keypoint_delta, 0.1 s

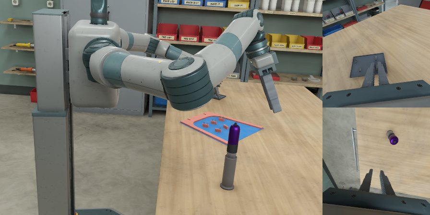R 357 320 991, 42 90 -8, 6 6 100, 27. L 368 597 2059, 39 71 59, 84 0 -55, 12. Base. Camera 632, 2 33 94, 100 -6 0

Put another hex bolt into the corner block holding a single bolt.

R500500500 L498511501501498499501499500 B500500500
